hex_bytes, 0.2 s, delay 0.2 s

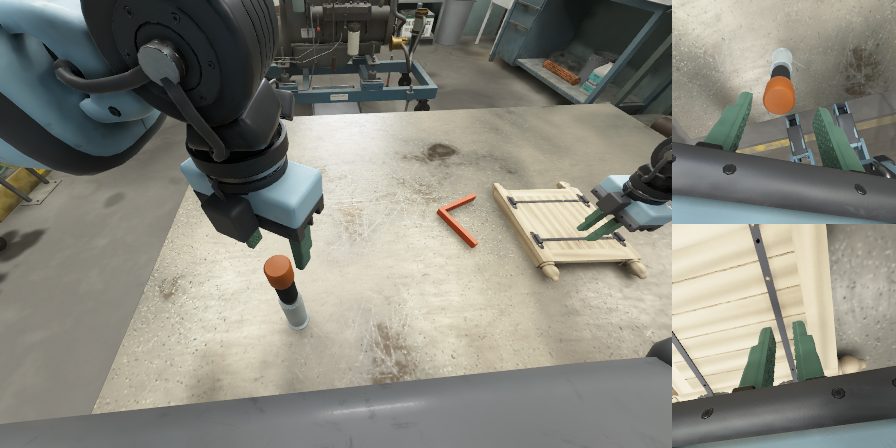R 580 443 326, 0 100 0, 3 0 -100, 18. L -71 246 157, 0 100 0, 91 0 -42, 60. Base. Head -5 52. Camera 1272, 0 79 62, 100 0 0

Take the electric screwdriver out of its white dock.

6A7913734800800800D5380080080080080080073F800800800800800
